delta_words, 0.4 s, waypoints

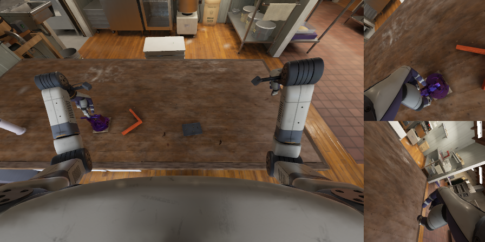R 410 390 410, 39 92 5, 15 -12 98, 12, tips 15 28 125, 15 66 126, 6 44 74, -10 40 66, -21 39 60. L -495 536 384, 1 91 -42, 19 -41 -89, 17, tips 15 -25 124, 15 -69 125, 7 -44 74, -10 -40 66, -21 -39 59. Base. Head 0 58. Camera 656, 0 85 53, 100 0 0

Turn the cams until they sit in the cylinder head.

R right 0 close 1t500500500i500500500m500500500r500500500l499500499 L left 8 up 19 near 3 tipaway 10 cw 1 tipleft 5 close 11t500492499i501508499m500500497r500500497l500500498 B500500500 E501500
